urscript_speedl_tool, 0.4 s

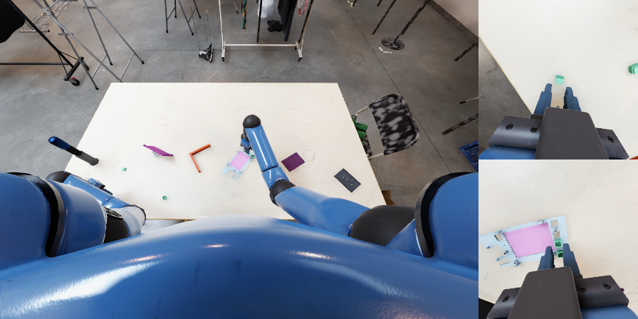R 53 767 448, 0 100 0, 62 0 78, 21. L -656 781 192, 0 100 0, 51 0 86, 27. Base. Head 0 63. Camera 821, 0 89 45, 100 0 0

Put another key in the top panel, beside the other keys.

speedl(in_tool([0.000, 0.000, 0.000, 0.00, 0.00, 0.00]), a=5) # right
rq_move(199) # right
speedl(in_tool([0.001, 0.002, 0.055, 0.00, 0.00, -0.01]), a=5) # left
rq_move(183) # left
set_base([0.000, 0.000, 0.000])
set_head([0.00, 0.00])
